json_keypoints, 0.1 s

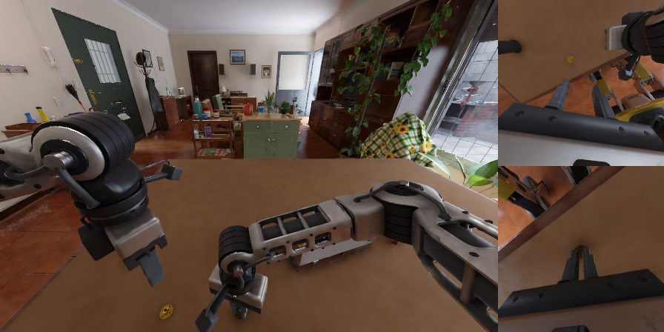R 321 18 28, -1 -1 -100, 35 94 -1, 10. L 300 162 229, 0 -1 -100, -65 -76 0, 43. Base. Head -1 27. Camera 131 -1 498, 89 -1 -46, -1 -100 0
{"right": {"points": [321.8, 18.6, 147.6, 315.7, 4.1, 27.7, 326.0, 31.8, 27.5]}, "left": {"points": [299.4, 162.9, 348.6, 279.6, 138.2, 228.7, 320.2, 186.1, 228.6]}, "base": [0.0, 0.0, 0.000], "head": [-0.011, 0.479]}

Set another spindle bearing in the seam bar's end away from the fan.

{"right": {"points": [321.8, 17.7, 175.6, 317.4, 7.6, 55.7, 324.3, 26.3, 55.5]}}
